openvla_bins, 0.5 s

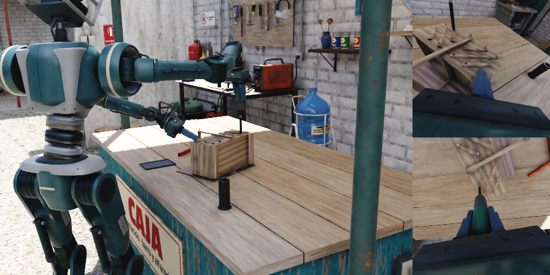R 148 -173 1838, 17 93 33, -57 -18 81, 32. L -47 0 1799, 88 47 -8, -22 25 -94, 0. Base. Camera 599, -3 -97 -24

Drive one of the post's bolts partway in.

128 128 128 128 128 128 0 128 128 128 128 128 128 0 128 128 128
